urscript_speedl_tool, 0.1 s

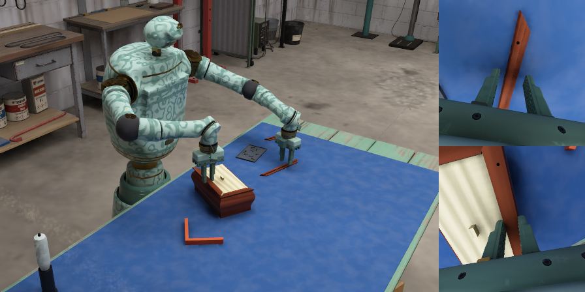R -22 972 1637, 0 100 0, -88 0 -47, 21. L 319 1055 1946, -1 100 0, 64 0 -77, 37. Base. Camera 1087, 1 45 89, 100 -2 0

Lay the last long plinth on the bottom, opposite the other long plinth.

speedl(in_tool([0.005, 0.000, 0.028, 0.00, 0.00, 0.00]), a=5) # right
rq_move(215) # right
speedl(in_tool([0.006, 0.001, 0.058, 0.00, 0.00, 0.00]), a=5) # left
rq_move(168) # left
set_base([0.000, 0.000, 0.00])
